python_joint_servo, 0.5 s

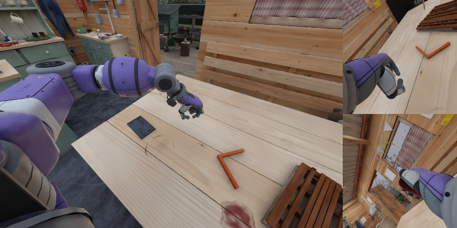R joints 57 64 -36 79 17 50 136, 568 -304 279, 15 97 18, 92 -20 33, 0, tips 68 94 79, 21 43 83, 5 38 76, -12 36 69. L joints 107 66 -83 116 76 -52 12, 500 182 142, 0 1 -100, -75 66 1, 4, tips 18 -33 106, 18 -61 108, 6 -44 74, -10 -40 66. Torso joints 382. Base. Head 36 44. Camera 168 48 505, 59 42 -69, 58 -81 0
right.servo_j([0.997, 1.115, -0.633, 1.372, 0.290, 0.867, 2.375])
right.gripper.move(0.000)
right.move_thumb(0.068, 0.094, 0.079)
right.move_index(0.021, 0.043, 0.083)
right.move_middle(0.005, 0.038, 0.076)
right.move_ring(-0.012, 0.036, 0.069)
left.servo_j([1.860, 1.147, -1.445, 2.031, 1.324, -0.901, 0.205])
left.gripper.move(0.004)
left.move_thumb(0.018, -0.033, 0.106)
left.move_index(0.018, -0.061, 0.108)
left.move_middle(0.006, -0.044, 0.074)
left.move_ring(-0.010, -0.040, 0.066)
torso.move(0.382)
base.move(0.000, 0.000, 0.000)
head.move(0.621, 0.766)

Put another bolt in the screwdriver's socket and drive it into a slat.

right.servo_j([1.140, 0.985, -0.731, 1.025, 0.261, 1.040, 2.633])
right.move_thumb(0.064, 0.096, 0.079)
right.move_index(0.022, 0.043, 0.076)
right.move_middle(0.005, 0.039, 0.069)
right.move_ring(-0.011, 0.038, 0.064)
left.servo_j([1.860, 1.147, -1.445, 2.030, 1.327, -0.901, 0.203])
left.move_thumb(0.018, -0.033, 0.107)
left.move_index(0.018, -0.060, 0.108)
head.move(0.619, 0.766)
